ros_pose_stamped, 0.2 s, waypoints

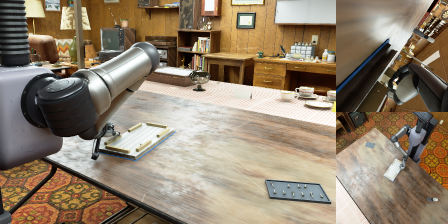R 462 124 36, 91 -21 -36, 22 98 -1, 0, tips 14 34 90, 16 45 91, 6 36 59, -8 34 53. Base. Camera -301 -706 438, 76 59 -27, 62 -79 1
pose: {position: {x: 0.4624, y: 0.1239, z: 0.0362}, orientation: {x: 0.090, y: 0.820, z: -0.066, w: 0.561}}
gripper: {position: 0.0000}
thumb: {thumb_x: 0.0143, thumb_y: 0.0337, thumb_z: 0.0902}
index: {index_x: 0.0158, index_y: 0.0446, index_z: 0.0914}
middle: {middle_x: 0.0057, middle_y: 0.0364, middle_z: 0.0590}
ring: {ring_x: -0.0081, ring_y: 0.0338, ring_z: 0.0527}
base: {forward: 0.0000, left: 0.0000, turn_left: 0.000}

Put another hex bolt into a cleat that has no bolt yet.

pose: {position: {x: 0.4614, y: 0.1237, z: 0.0330}, orientation: {x: 0.091, y: 0.820, z: -0.065, w: 0.561}}
thumb: {thumb_x: 0.0140, thumb_y: 0.0335, thumb_z: 0.0899}
index: {index_x: 0.0157, index_y: 0.0441, index_z: 0.0905}
middle: {middle_x: 0.0056, middle_y: 0.0364, middle_z: 0.0589}
ring: {ring_x: -0.0081, ring_y: 0.0338, ring_z: 0.0526}
base: {forward: 0.0000, left: 0.0002, turn_left: 0.000}
